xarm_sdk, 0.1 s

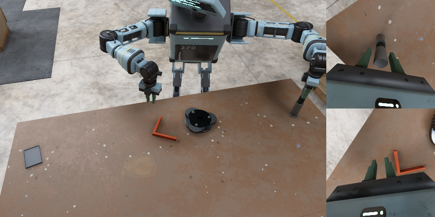R 504 -258 114, 0 0 -100, 31 95 0, 23. L 478 553 172, 1 0 -100, 93 -38 1, 50. Base. Camera 1470 -141 1078, -68 -4 -73, -4 100 -1
right.set_servo_cartesian([504.3, -257.6, 113.9, 180.0, -0.2, 162.1])
right.set_gripper_position(174)
left.set_servo_cartesian([477.9, 553.1, 172.1, 179.6, -0.4, 67.8])
left.set_gripper_position(384)
base.move(0.0, 0.0, 0.0)

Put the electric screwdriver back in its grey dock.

right.set_servo_cartesian([504.1, -257.8, 113.8, 180.0, -0.2, 162.1])
left.set_servo_cartesian([477.9, 553.1, 212.1, 179.7, -0.4, 67.8])
base.move(-0.1, 0.0, 0.0)
